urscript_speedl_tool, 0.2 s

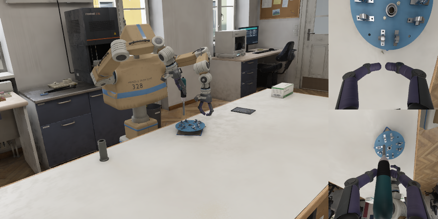R 83 376 1474, 35 92 15, -33 -3 94, 24, tips 0 -19 146, 0 21 146. L 223 568 1580, -1 100 0, -59 0 80, 7, tips 0 12 130, 0 -12 131. Base. Camera 643, -2 31 95, 100 7 0

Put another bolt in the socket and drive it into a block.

speedl(in_tool([-0.003, 0.002, 0.001, 0.00, 0.00, 0.00]), a=5) # right
rq_move(237) # right
set_thumb([0.000, 0.000, 0.000]) # right
set_index([0.000, 0.000, 0.000]) # right
speedl(in_tool([-0.002, 0.002, 0.058, 0.00, 0.00, 0.00]), a=5) # left
rq_move(240) # left
set_thumb([0.000, 0.000, 0.000]) # left
set_index([0.000, 0.000, 0.000]) # left
set_base([0.000, 0.000, 0.00])
